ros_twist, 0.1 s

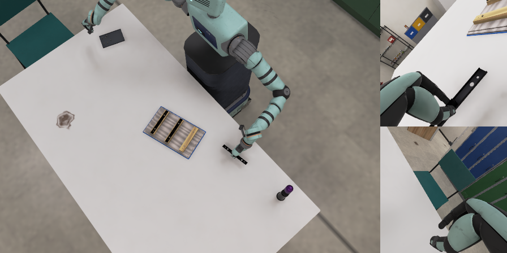R 523 -631 82, 0 0 -100, 30 -95 0, 9, tips 13 24 104, 13 54 105, 5 37 62. L 373 557 55, 0 0 -100, -100 -7 0, 0, tips 14 -31 104, 14 -47 104, 5 -37 55. Base. Camera 828 846 1909, -19 -29 -94, -77 64 -5

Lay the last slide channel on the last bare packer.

right_twist: {linear: {x: 0.000, y: 0.000, z: 0.000}, angular: {x: 0.00, y: 0.00, z: 0.00}}
right_gripper: {position: 0.008}
right_thumb: {thumb_x: 0.000, thumb_y: 0.000, thumb_z: 0.000}
right_index: {index_x: 0.000, index_y: 0.000, index_z: 0.000}
right_middle: {middle_x: 0.000, middle_y: 0.000, middle_z: 0.000}
left_twist: {linear: {x: 0.105, y: -0.186, z: 0.020}, angular: {x: -0.06, y: -0.03, z: -1.03}}
left_gripper: {position: 0.000}
left_thumb: {thumb_x: 0.000, thumb_y: 0.000, thumb_z: 0.000}
left_index: {index_x: 0.000, index_y: 0.000, index_z: 0.000}
left_middle: {middle_x: 0.000, middle_y: 0.000, middle_z: 0.000}
cmd_vel: {linear: {x: 0.000, y: 0.000}, angular: {z: 0.00}}
